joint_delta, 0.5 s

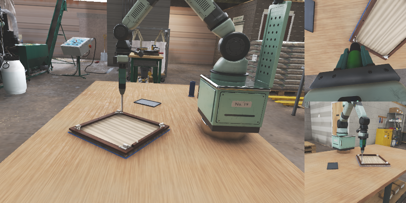R joints 14 39 2 103 -2 39 -16, 478 -135 190, 0 0 -100, -8 100 0, 35. Camera 373 879 396, -4 -96 -29, -100 3 5

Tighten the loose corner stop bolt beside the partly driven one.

R500502499502499496500490
